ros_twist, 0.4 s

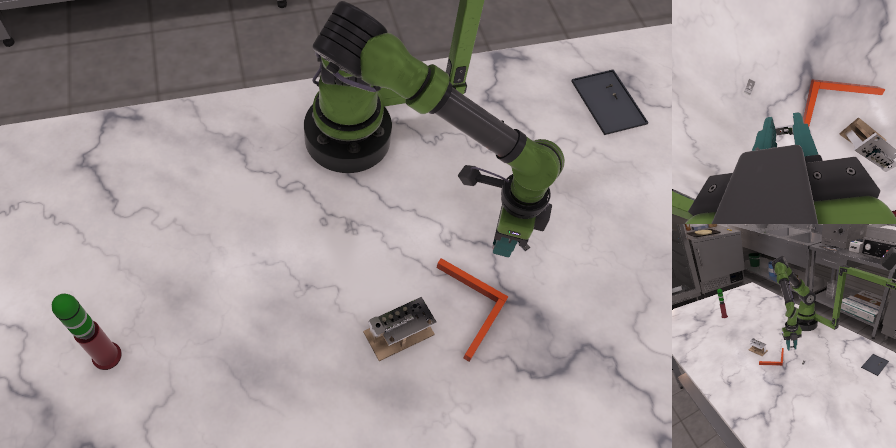R 329 195 97, -1 0 -100, 88 -48 -1, 27. Camera 816 -187 1096, -49 10 -86, 20 98 0

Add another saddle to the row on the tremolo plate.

twist: {linear: {x: 0.105, y: -0.216, z: 0.004}, angular: {x: 0.00, y: -0.01, z: 1.07}}
gripper: {position: 0.000}
